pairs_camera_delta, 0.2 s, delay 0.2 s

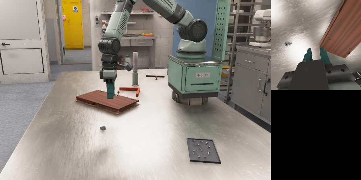R -113 22 1098, 0 96 30, 4 -29 95, 30. Camera 443, 0 -96 -29

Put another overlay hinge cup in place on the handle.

position x=-5 y=+11 z=-33 rotation rx=+0.1 ry=-16.4 rz=-5.0
